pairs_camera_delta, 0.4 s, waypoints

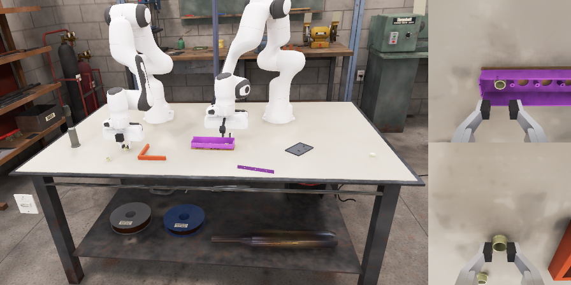R -432 17 1525, 5 90 43, 98 5 -21, 19. L 59 -37 1469, 6 90 43, -98 -3 20, 26. Camera 674, -5 -90 -43

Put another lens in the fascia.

R: position x=+59 y=-65 z=-46 grip=-19 | L: position x=+90 y=-1 z=-59 grip=+14
